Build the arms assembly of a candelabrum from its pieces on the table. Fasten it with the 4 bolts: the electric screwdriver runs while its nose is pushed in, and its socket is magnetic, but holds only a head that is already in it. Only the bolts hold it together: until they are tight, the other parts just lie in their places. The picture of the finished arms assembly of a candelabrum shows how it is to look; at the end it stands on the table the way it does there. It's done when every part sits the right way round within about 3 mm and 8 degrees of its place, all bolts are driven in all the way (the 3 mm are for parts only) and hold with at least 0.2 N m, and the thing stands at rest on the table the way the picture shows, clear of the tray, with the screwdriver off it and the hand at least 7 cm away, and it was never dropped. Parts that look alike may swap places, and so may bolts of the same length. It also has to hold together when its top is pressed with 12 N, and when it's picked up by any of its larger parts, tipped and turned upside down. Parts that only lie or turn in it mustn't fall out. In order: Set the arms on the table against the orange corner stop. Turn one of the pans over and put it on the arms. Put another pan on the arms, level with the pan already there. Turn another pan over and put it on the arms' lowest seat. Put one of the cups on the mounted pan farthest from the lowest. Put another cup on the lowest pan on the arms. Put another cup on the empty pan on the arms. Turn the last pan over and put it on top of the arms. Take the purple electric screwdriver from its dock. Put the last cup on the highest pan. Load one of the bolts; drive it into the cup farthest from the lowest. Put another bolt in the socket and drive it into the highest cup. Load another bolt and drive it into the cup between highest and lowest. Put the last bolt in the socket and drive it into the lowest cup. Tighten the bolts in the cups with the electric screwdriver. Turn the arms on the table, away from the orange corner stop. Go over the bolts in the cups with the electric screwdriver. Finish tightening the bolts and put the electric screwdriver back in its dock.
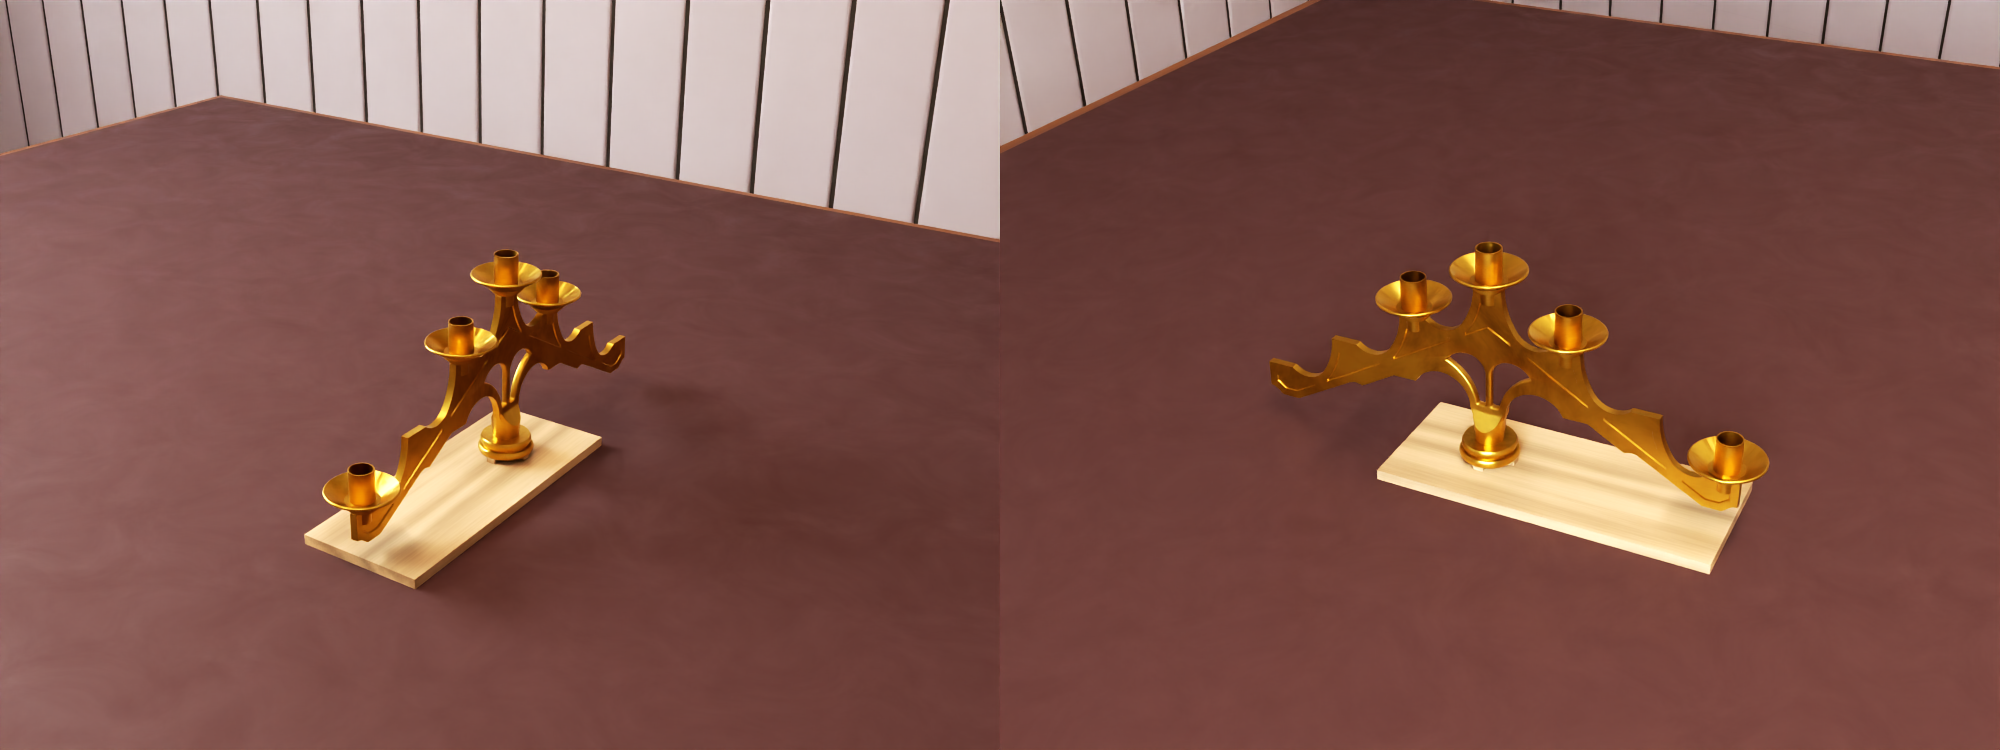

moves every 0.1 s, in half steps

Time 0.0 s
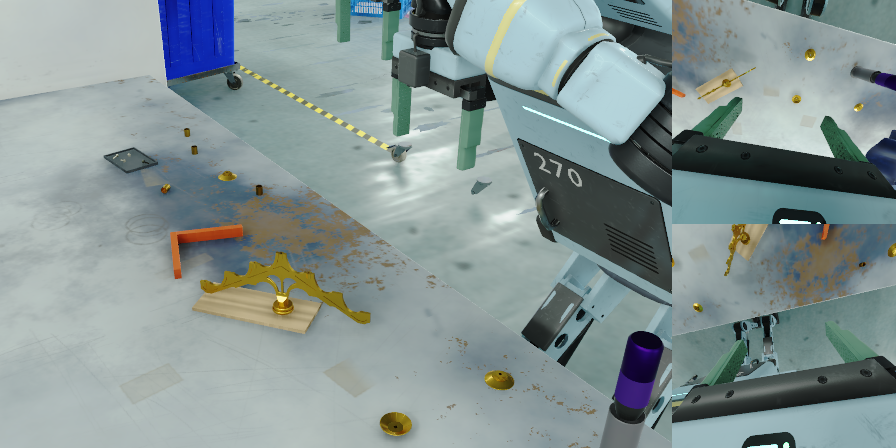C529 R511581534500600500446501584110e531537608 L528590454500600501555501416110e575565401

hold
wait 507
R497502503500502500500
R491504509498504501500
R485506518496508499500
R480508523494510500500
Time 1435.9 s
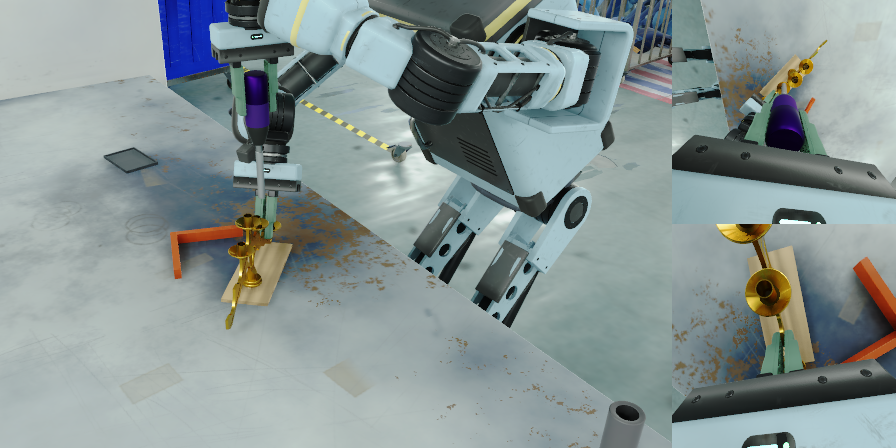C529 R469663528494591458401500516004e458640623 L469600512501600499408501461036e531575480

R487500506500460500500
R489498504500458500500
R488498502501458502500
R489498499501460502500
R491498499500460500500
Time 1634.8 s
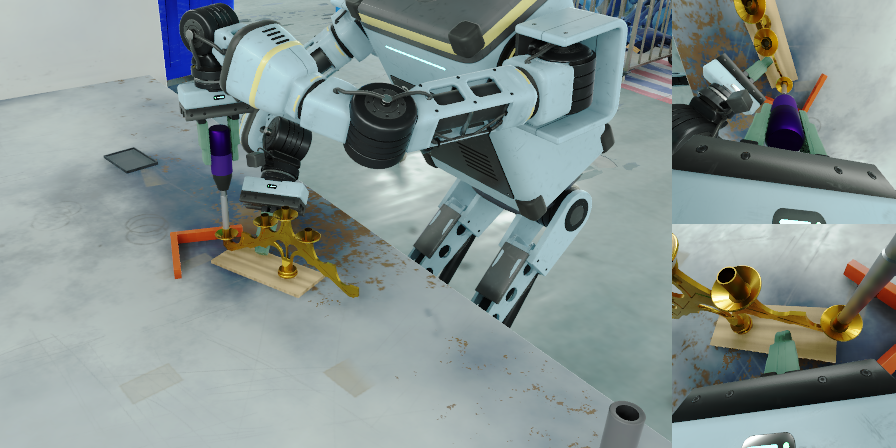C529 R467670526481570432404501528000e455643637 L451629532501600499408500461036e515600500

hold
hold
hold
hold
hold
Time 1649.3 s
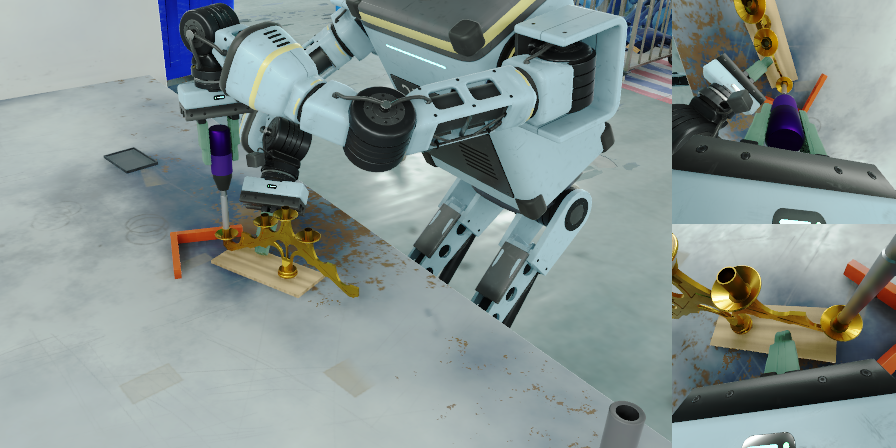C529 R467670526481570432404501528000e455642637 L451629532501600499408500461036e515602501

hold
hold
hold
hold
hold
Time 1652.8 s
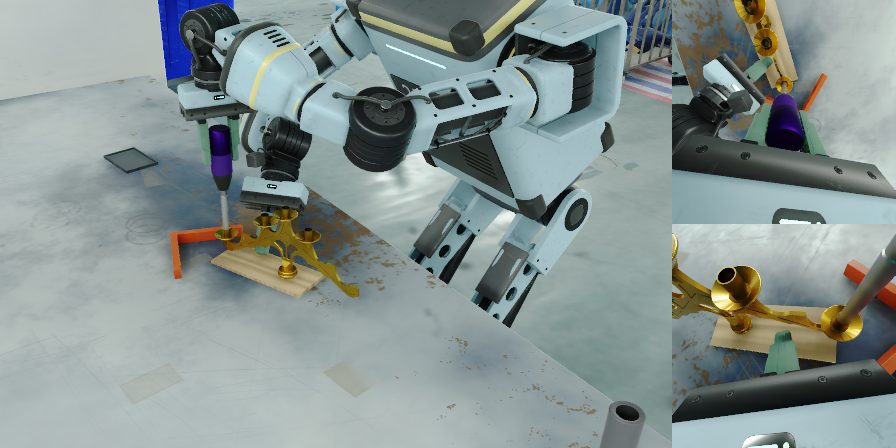C529 R467670526481570432404501528000e455642637 L451629532501600499408500461036e515602501

hold
hold
hold
hold
hold
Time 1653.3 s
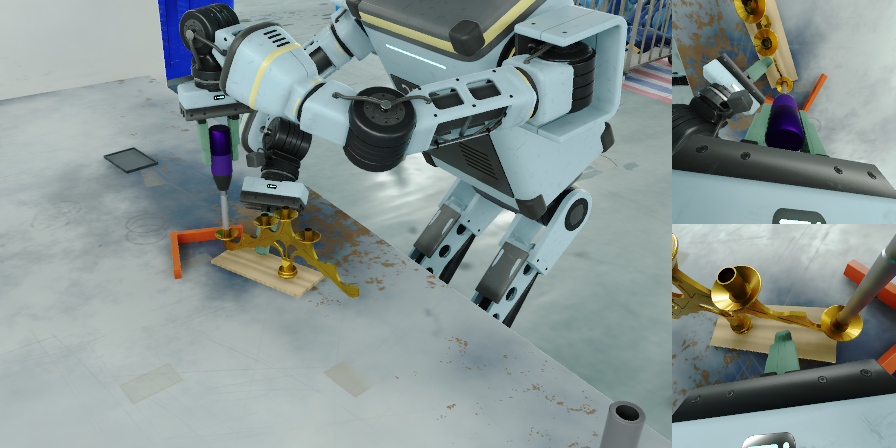C529 R467670526481570432404501528000e455642637 L451629532501600499408500461036e515602501

hold
hold
hold
hold
hold
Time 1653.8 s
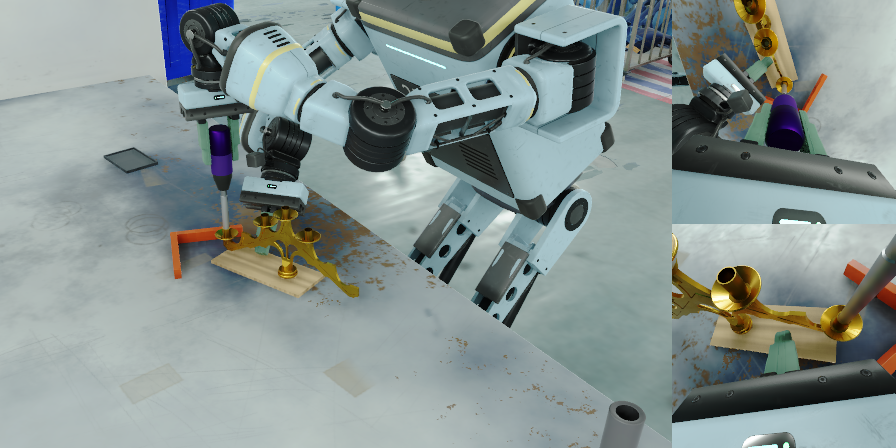C529 R467670526481570432404501528000e455642637 L451629532501600499408500461036e515602501

R500502500
R500504500
R500506500
R500506500
R500506500
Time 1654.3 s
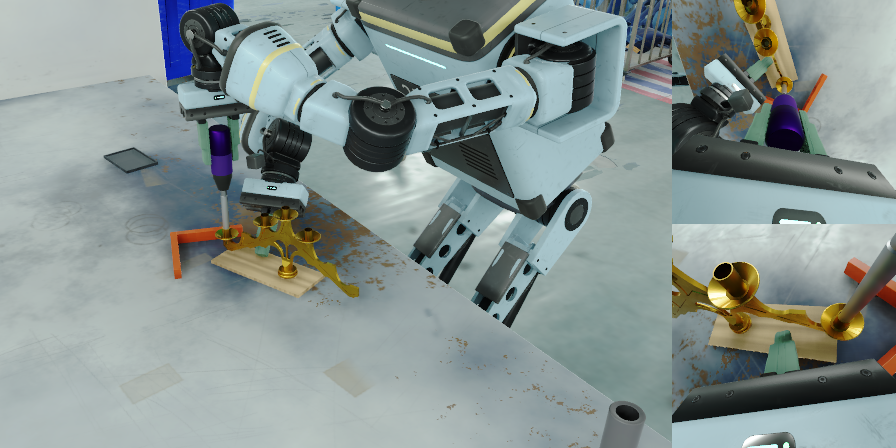C529 R467670526481570432404501528000e456643637 L451629532501600499408500461036e515602501

R500508500
R500512500
R500514500
R498516501
hold
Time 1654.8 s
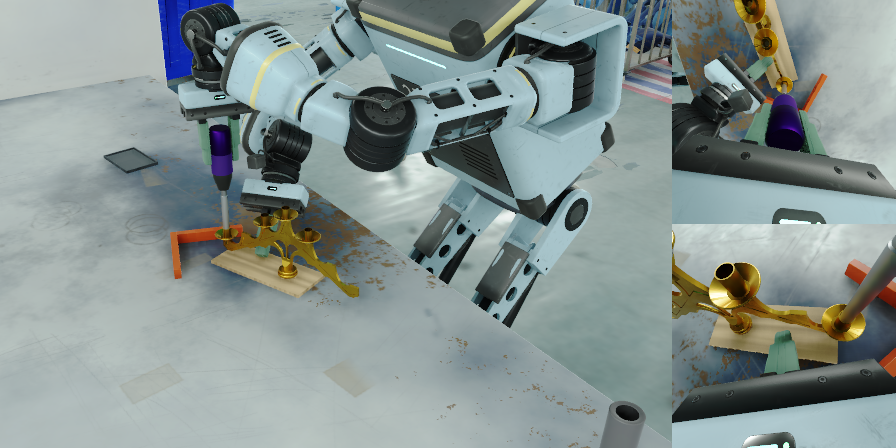C529 R467670526481569431404501528000e456643638 L451629532500600499408500461036e515602501

R499516503
hold
hold
hold
hold
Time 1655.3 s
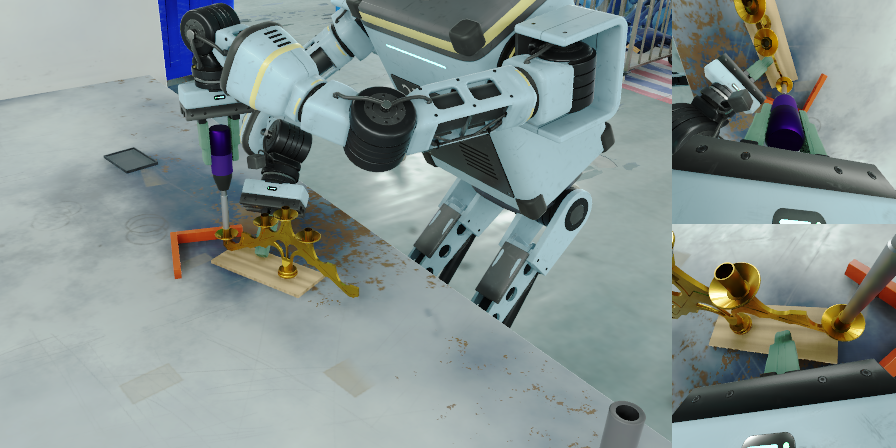C529 R467670526481569430404501528000e456643638 L451629532500600499408500461036e515602501

L498498501
L498496501e499488496
L498488501
L499480498e501476496
L499466498e501462496
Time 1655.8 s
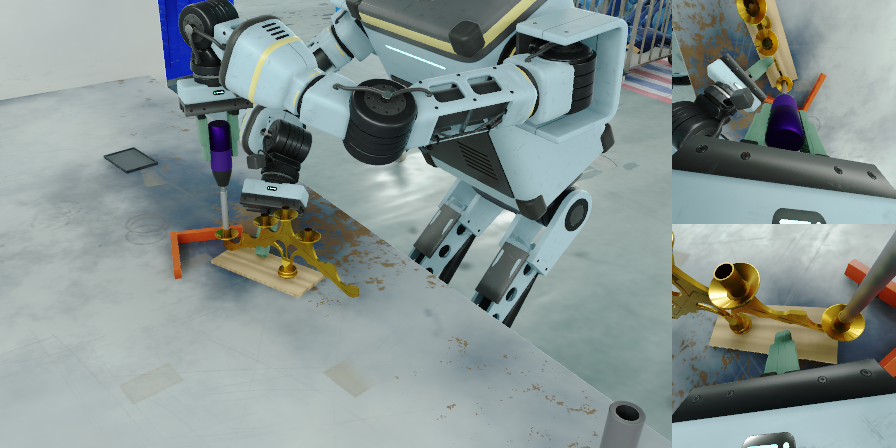C529 R467670526481569430404501528000e456643638 L451627532501600499408500461036e515599500

L499462498e501456496
L498468501
L495478504e499472503
L497490503
hold
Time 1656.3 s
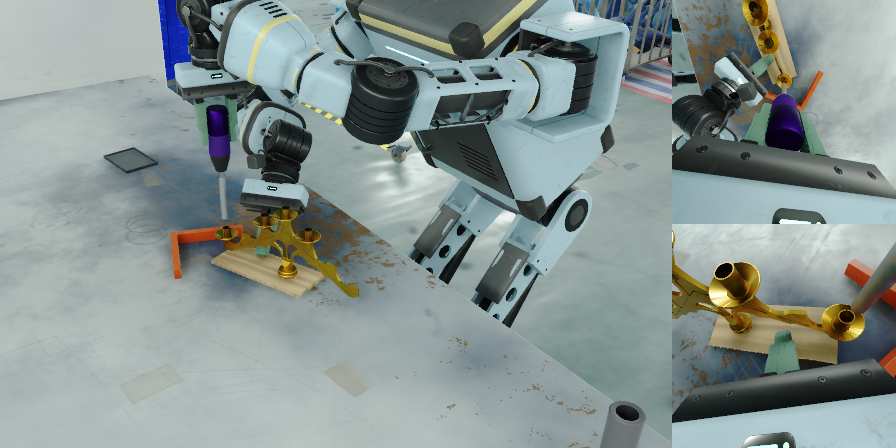C529 R467670526481569430404501528000e456644638 L451620533501600499408501461036e515591500

hold
hold
hold
hold
hold
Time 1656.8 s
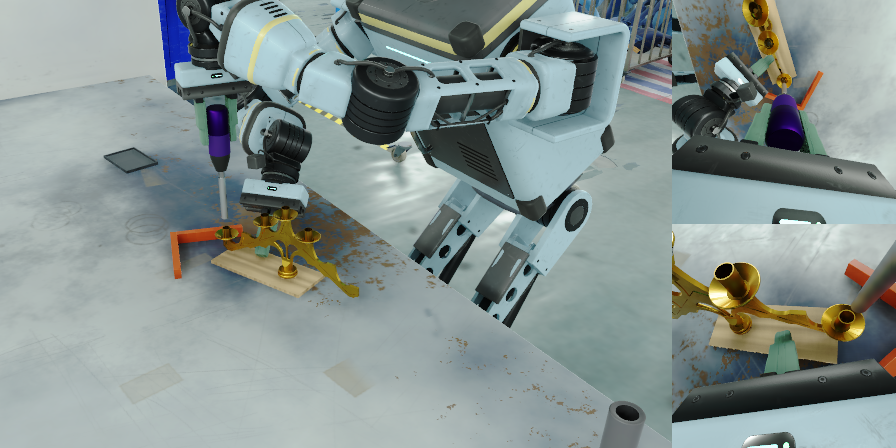C529 R467670526481569430404501528000e456644638 L451620533501600500408500461036e515590500

hold
hold
hold
hold
hold
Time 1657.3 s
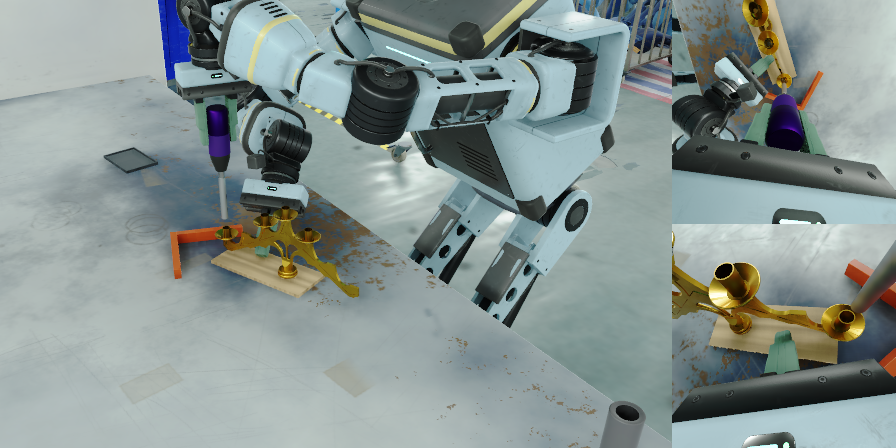C529 R467670526481569430404501528000e456644638 L451620533501600500408500461036e515591500

hold
hold
hold
hold
hold
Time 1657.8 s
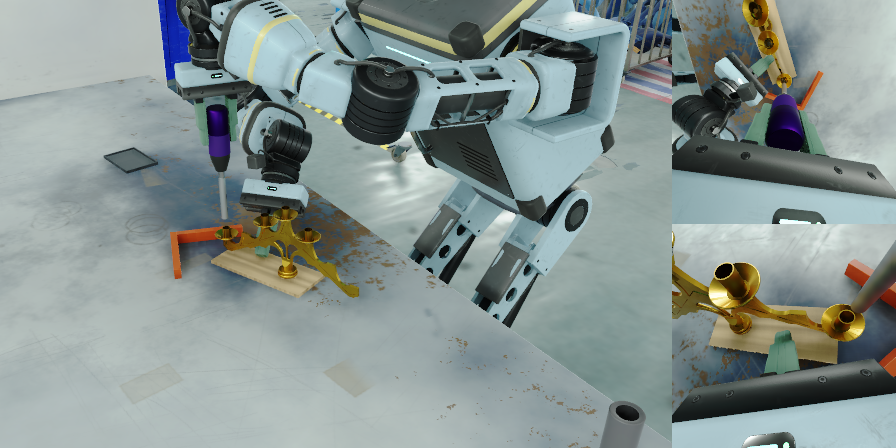C529 R467670526481569430404501528000e456644638 L451620533501600500408500461036e515591500

hold
hold
hold
hold
hold
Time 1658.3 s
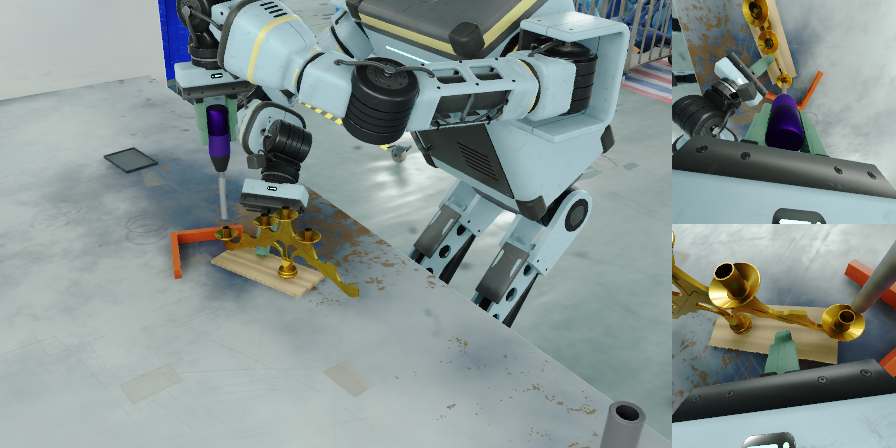C529 R467670526481569430404501528000e456644638 L451620533501600500408500461036e515591500

hold
hold
hold
hold
hold
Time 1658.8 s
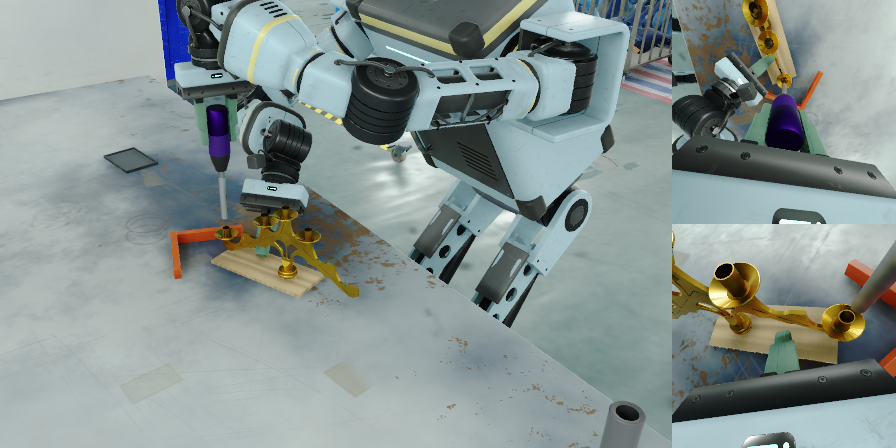C529 R467670526481569430404501528000e456644638 L451620533501600500408500461036e515591500

hold
hold
hold
hold
hold
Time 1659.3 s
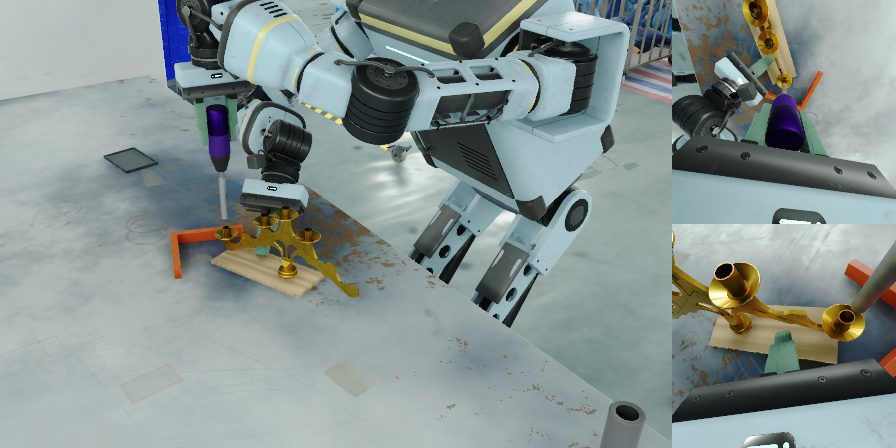C529 R467670526481569430404501528000e456644638 L451620533501600500408500461036e515591500

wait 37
R499514504
R499510504
R501504504
R501500504
R501496502
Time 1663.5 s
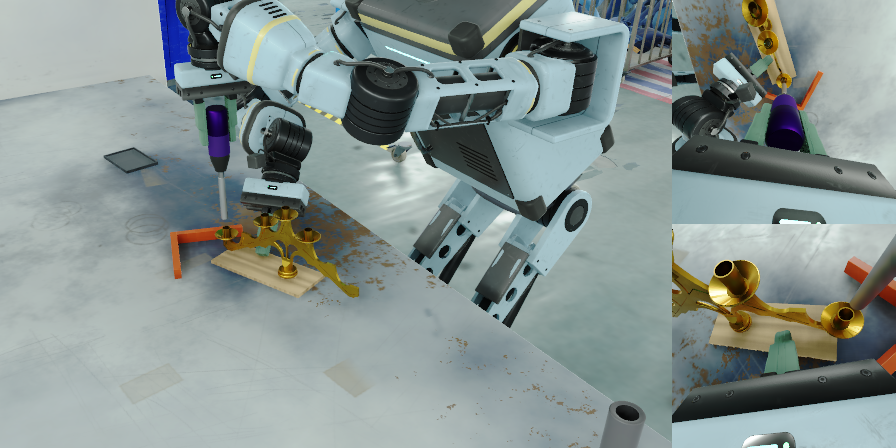C529 R468670527481570431404501528000e456643638 L451620533501600500408501461036e515591500

R500494500
R500494500
R501496502
hold
hold
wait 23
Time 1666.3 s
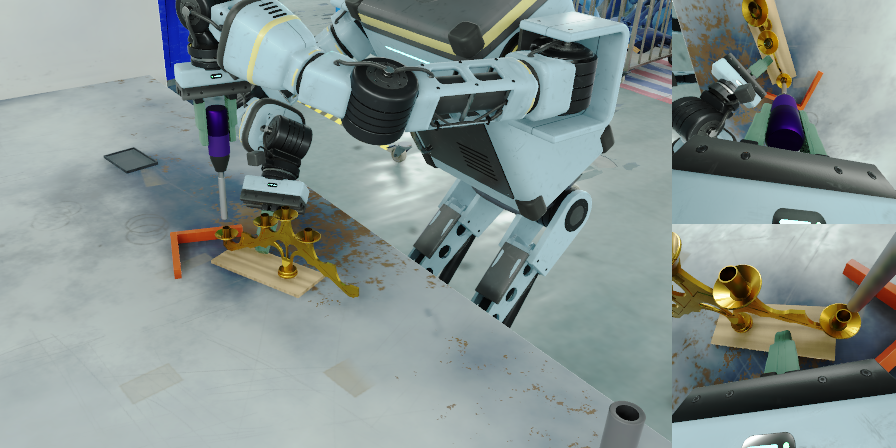C529 R468669527481570432404501528000e455643638 L451620533501600500408501461036e515591500

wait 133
R500498500 L502494499500502500500
R502490499 L507484496500510500500e507480489
R504478501494500502500 L520470489500520500500e515462474
R508462506489500504500e498496513 L537454477500536500500e528450457
R512450511481500506500 L551442468500548500500e539442447
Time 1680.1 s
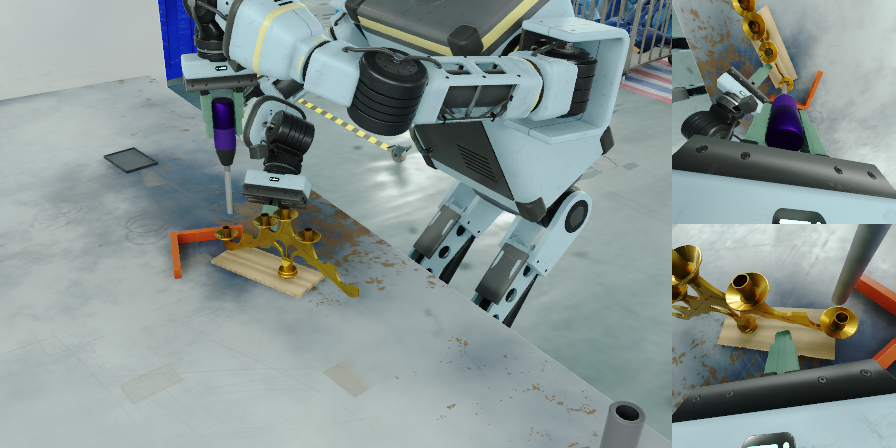C529 R469665528480568429404501528000e455643639 L455615530501600499403501476036e518584494

R518438511473502509500e508500529 L559434463500558500500e550430441
R523440511472500509500 L566444459499564498500e558432441
R519438506470500510500 L566456459499566498500e564438445
R509434495470500510500 L563460462500566500500e568438450
R503450484477500508500 L558482464501560497500e561460456
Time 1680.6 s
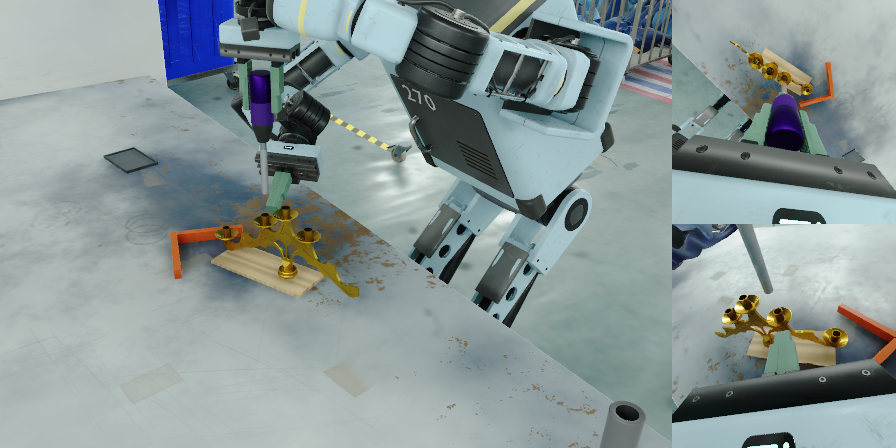C529 R473649530476547415404501528000e457644645 L470602521500600499404500528036e534567479

R496456476481500506500 L546488468500550500500e554470465
R494472481487500504500 L532498477500536500500
R495484491492500503500 L519498487500520500500
R497492497496500501500 L507498496500508500500
hold
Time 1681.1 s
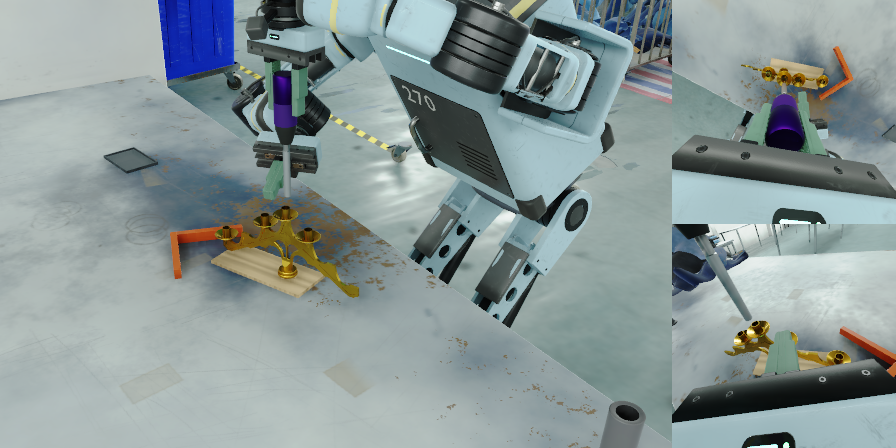C529 R472641526474534410404500528000e457645643 L480600515499600500420500560036e543564473

hold
hold
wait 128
Le503492501
Le508478506
L501498502500502500500e513462508
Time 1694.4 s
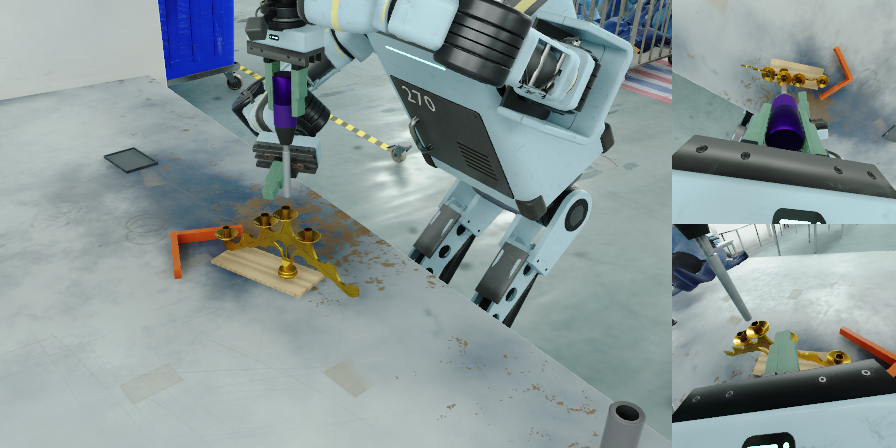C529 R472641526474534410404500528000e457645643 L480601515500600499420500560036e544562474

Le516454511
Le518450515
Le516454518
Le518452522
Le516454524
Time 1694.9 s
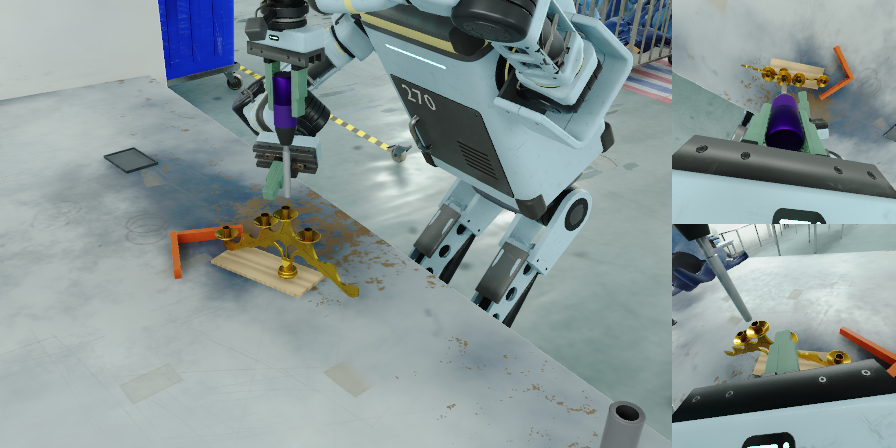C529 R472641526474534410404500528000e457645643 L480601515500600500420500560036e548549478

Le513468519
hold
hold
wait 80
L499498498
L498502494
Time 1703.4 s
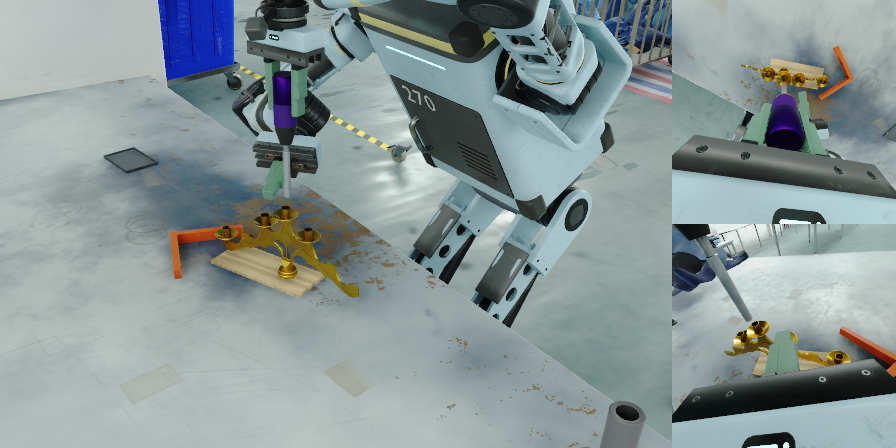C529 R472641526474534410404500528000e457645643 L480601515499600499420500560036e550545481

L497506492e495514491
L495510491
L495512491e492520490
L498510494
L501506497e495516491
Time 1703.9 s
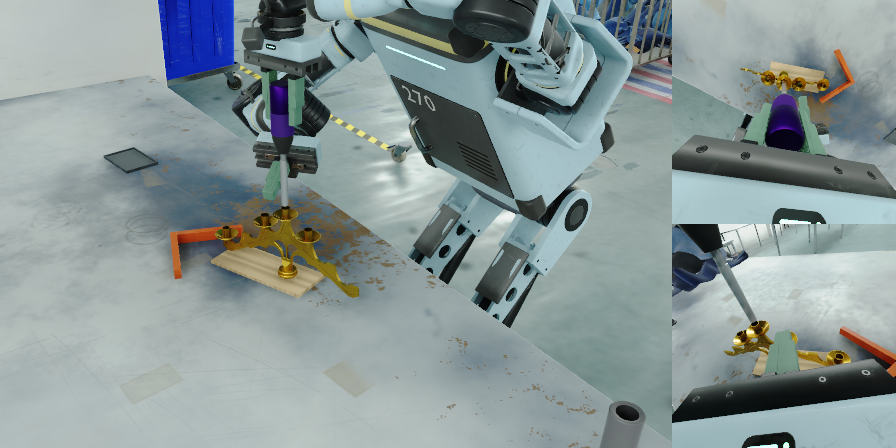C529 R472641526474534410404500528000e457645643 L479604513500600500420500560036e549550478

hold
L500500500
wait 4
L501498502
L501500504
L501502504
